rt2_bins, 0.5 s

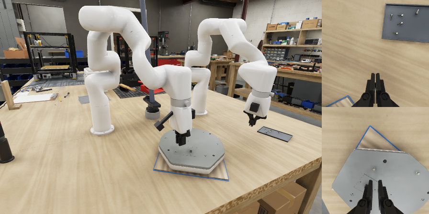R 467 -77 102, 0 7 -100, -100 0 0, 11. L 460 358 94, -13 10 -99, 93 37 -8, 2. Camera 978 -419 456, -84 41 -34, 43 90 2

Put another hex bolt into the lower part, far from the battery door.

0 119 208 146 169 127 128 223 116 70 142 88 105 87 253
